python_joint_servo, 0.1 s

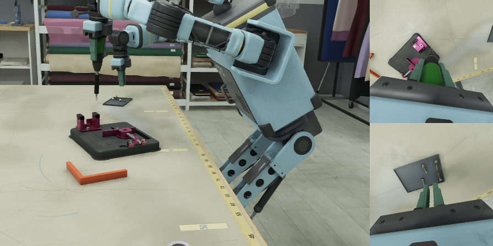R joints 115 67 -88 102 87 -92 60, 483 -404 86, -7 -4 -100, -41 -91 7, 11. L joints 137 17 -88 72 -77 96 24, 587 73 275, 5 -8 -100, -54 -84 4, 36. Torso joints 352. Base. Camera 567 1636 488, -18 -94 -28, -98 18 4
right.servo_j([2.014, 1.173, -1.536, 1.788, 1.527, -1.607, 1.041])
right.gripper.move(0.011)
left.servo_j([2.394, 0.305, -1.530, 1.262, -1.345, 1.682, 0.415])
left.gripper.move(0.036)
torso.move(0.352)
base.move(0.000, 0.000, 0.000)

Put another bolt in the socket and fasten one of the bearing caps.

right.servo_j([1.977, 1.204, -1.565, 1.825, 1.431, -1.583, 0.978])
left.servo_j([2.389, 0.290, -1.564, 1.197, -1.361, 1.736, 0.355])
left.gripper.move(0.000)
